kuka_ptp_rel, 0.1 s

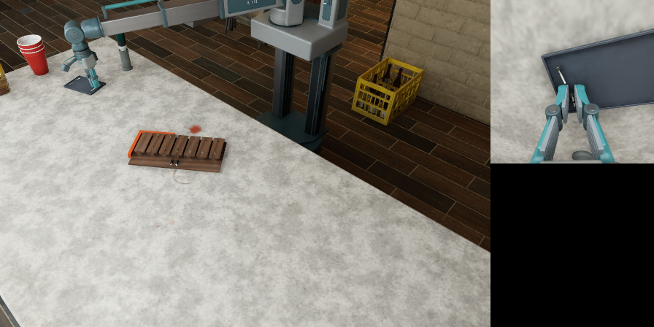R joints 26 87 218 218 2 -92 147, 843 -370 19, -6 7 -100, 13 -99 -8, 10. Torso joints 555. Base. Camera 1465 1122 936, -52 -51 -68, -70 72 0

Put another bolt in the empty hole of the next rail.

GRIP(0.0)
